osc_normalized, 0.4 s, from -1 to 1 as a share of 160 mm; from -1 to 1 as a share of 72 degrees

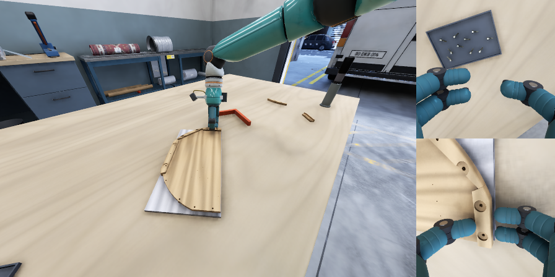R 464 -383 15, -21 23 -95, 61 -73 -31, 18, tips 0 -19 129, 12 17 131, -12 17 131. L 380 174 151, 1 0 -100, -82 -57 -1, 30, tips 0 24 129, 12 -23 131, -12 -23 131. Base. Head -45 36. Camera 170 -62 292, 57 -57 -59, -71 -70 0

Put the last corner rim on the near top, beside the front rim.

[0.007, -0.007, 0.016, 0.000, 0.000, 0.000, 0.59, 0.000, -0.034, -0.001, 0.000, 0.037, 0.001, 0.000, 0.037, 0.001, 0.000, 0.000, 0.000, 0.000, 0.000, 0.000, 0.53, 0.000, 0.000, 0.000, 0.000, 0.000, 0.000, 0.000, 0.000, 0.000, 0.000, 0.000, 0.000, 0.000, 0.000]
